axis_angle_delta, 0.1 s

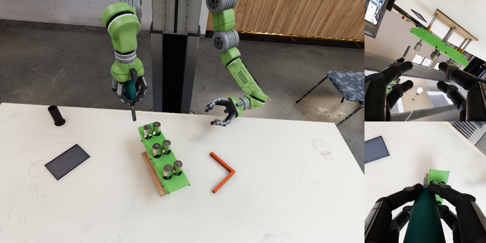R 546 -125 1074, 1 -1 -100, -59 81 -1, 6, tips 18 -10 145, 18 12 145, -18 12 145, -18 -11 145. L 458 186 917, 50 -87 0, 75 43 -50, 42, tips 18 29 147, 18 -29 147, -18 -29 146, -18 29 147. Base. Camera 1100 26 1591, -66 4 -75, -2 100 7

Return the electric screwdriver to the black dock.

right position: -1.5 -4.8 -1.2; rotation: -0.49 0.86 0.11 0.2; gripper: 0.0; thumb: -0.3 1.9 -1.0; index: 0.8 -2.6 -1.4; middle: 0.8 -2.7 -1.5; ring: 0.8 2.6 -1.5
left position: 0.0 0.0 -0.1; rotation: 0.87 -0.02 0.49 0.1; gripper: 4.2; thumb: 0.0 -0.1 0.0; index: 0.0 0.0 0.0; middle: 0.0 -0.1 0.0; ring: 0.0 0.1 0.0
base: 0.0 0.0 0.0
